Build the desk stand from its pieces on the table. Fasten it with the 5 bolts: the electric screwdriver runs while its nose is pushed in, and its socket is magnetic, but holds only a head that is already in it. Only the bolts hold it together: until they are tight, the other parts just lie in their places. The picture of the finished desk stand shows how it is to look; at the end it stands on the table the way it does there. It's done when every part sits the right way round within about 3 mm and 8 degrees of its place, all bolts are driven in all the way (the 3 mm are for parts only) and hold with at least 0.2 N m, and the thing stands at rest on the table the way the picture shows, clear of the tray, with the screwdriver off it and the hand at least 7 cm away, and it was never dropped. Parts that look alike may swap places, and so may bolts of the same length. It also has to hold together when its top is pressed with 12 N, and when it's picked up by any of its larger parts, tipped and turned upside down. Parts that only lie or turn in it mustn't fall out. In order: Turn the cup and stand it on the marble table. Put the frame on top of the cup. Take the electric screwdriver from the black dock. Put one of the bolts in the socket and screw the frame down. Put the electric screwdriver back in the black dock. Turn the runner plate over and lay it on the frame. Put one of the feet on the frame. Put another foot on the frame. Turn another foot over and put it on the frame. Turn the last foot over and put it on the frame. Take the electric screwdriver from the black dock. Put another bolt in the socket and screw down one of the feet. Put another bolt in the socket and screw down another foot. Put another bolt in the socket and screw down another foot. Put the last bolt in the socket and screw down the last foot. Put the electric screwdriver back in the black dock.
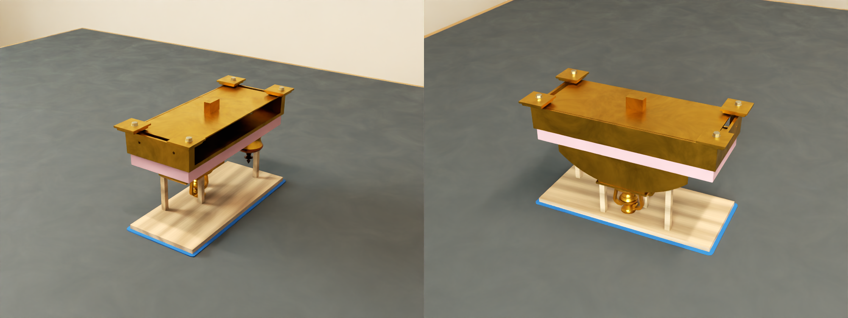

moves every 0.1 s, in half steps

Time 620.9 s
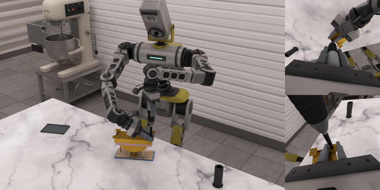C524 R508729623584553487485500401025e449682698 L506696624500600500464500593031e573657646

hold
hold
hold
hold
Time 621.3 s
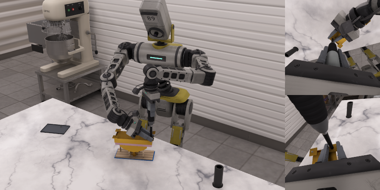C524 R508729623584553487485500401025e449682698 L506696624500600500464500593031e573657646

hold
hold
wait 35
R500500500500498500517
hold
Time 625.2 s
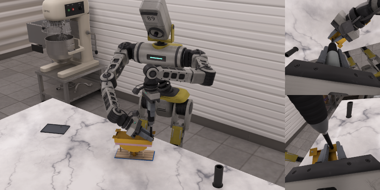C524 R508729623584553487485500401033e449682698 L506696624500600500464500593031e573657646

hold
hold
R497500499
R494494500 L499510498
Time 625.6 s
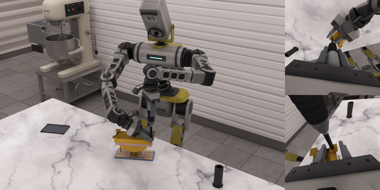C524 R508729623584553488486500401042e449682698 L506696624500600500464500593031e573657646

R490488502 L499506498
R483480500 L499502498
R477472501502502499500 L500498500
R473466509505502502500 L500490500
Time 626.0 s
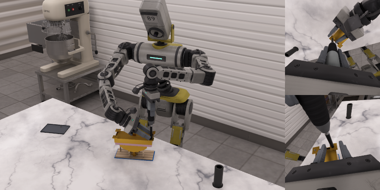C524 R504724623584553488485500401042e444680699 L506695624500600500464500593031e573656646

R468468522509502505500 L500480500
R447478539515504511500 L514468507e513476501
R425488554519508516469 L531464518
R412494561522508517500 L555468530e563468507
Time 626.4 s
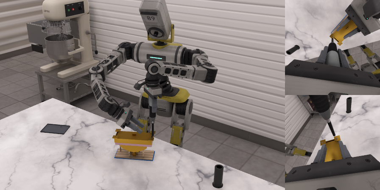C524 R493719631579561490481509402027e431673705 L509690625500600500464500593031e576653646

R411496562523508519500 L574472539
R411496562523510519500 L577476540
R411498564523510519500 L568480535
R411502564523510519500e452462547 L549484526e549490515
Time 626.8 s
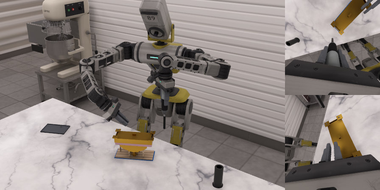C524 R474719644569572495472521407011e417665715 L524685633499600499464500593031e592650649

R412502561521510520500 L531490518
R412504559519512520500 L517494510e519484510
R409506558519512520500 L510494504
R408506561519512520500 L506496504
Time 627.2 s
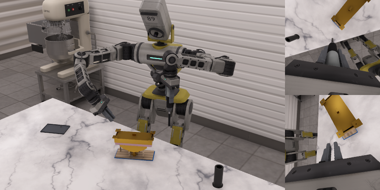C524 R457719656559581500461529413011e408659726 L529684636500600500464500593031e597647651

R410504560519512520500e476472546 L503498503
R410502560517514521500 Le503494501
R412500559517514521500
R410502560515514522500
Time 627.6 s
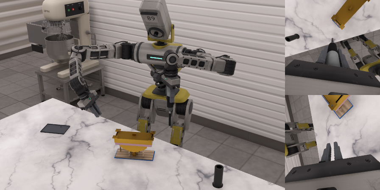C524 R434720670544589507446533423011e403653736 L529684636499600500464500593031e598646652

R410504560515514522500
R410500560515516522500
R410500560513516523500
R408504561512516523500
